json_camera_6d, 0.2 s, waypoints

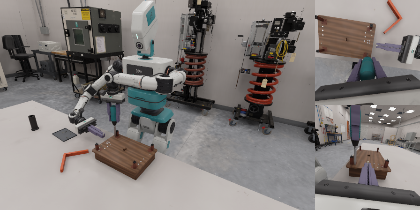R -335 184 1035, 85 39 -37, -50 36 -78, 2. L -258 86 1022, -4 92 39, -97 -13 20, 37. Base. Camera 687, 4 -92 -40
{"right": {"position": [-0.335, 0.184, 1.035], "rotation": [0.168, -0.848, -0.503, -0.504, 0.364, -0.783], "gripper": 0.002}, "left": {"position": [-0.258, 0.086, 1.022], "rotation": [-0.234, 0.370, -0.899, -0.971, -0.129, 0.200], "gripper": 0.037}, "base": [0.000, 0.000, 0.000]}

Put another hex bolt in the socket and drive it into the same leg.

{"right": {"position": [-0.297, 0.194, 1.016], "rotation": [0.166, -0.868, -0.467, -0.499, 0.335, -0.799], "gripper": 0.003}, "left": {"position": [-0.258, 0.089, 1.024], "rotation": [-0.235, 0.375, -0.897, -0.971, -0.132, 0.199], "gripper": 0.000}, "base": [0.000, 0.000, 0.000]}
